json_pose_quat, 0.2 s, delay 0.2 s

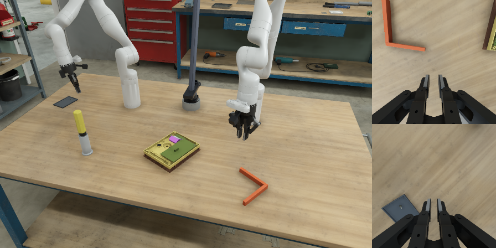R 139 -609 106, 2 21 -98, 69 70 17, 11. L 401 312 150, 2 0 -100, -44 -90 -1, 18. Camera 1350 345 812, -80 -22 -55, -26 96 -1
{"right": {"position": [0.139, -0.609, 0.106], "rotation": [0.030, -0.371, -0.923, -0.102], "gripper": 0.011}, "left": {"position": [0.401, 0.312, 0.150], "rotation": [0.003, -0.974, 0.226, -0.009], "gripper": 0.018}}

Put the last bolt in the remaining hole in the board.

{"right": {"position": [0.106, -0.679, 0.065], "rotation": [0.003, -0.331, -0.943, -0.040]}, "left": {"position": [0.401, 0.313, 0.150], "rotation": [0.001, -0.974, 0.226, -0.008]}}
